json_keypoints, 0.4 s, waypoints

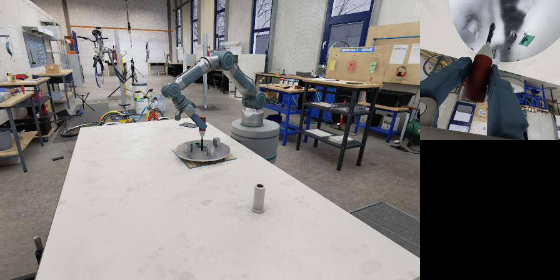R 502 228 179, -64 0 -77, 0 -100 1, 37. Base. Camera 941 1381 530, -37 -87 -33, -92 39 1
{"arm": {"points": [578.4, 228.7, 271.7, 501.8, 256.7, 179.2, 501.5, 199.9, 179.7]}, "base": [0.0, 0.0, 0.000]}

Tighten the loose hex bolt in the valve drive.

{"arm": {"points": [576.8, 228.1, 271.4, 500.3, 251.7, 179.0, 500.0, 204.2, 179.3]}, "base": [-0.1, -0.4, 0.000]}
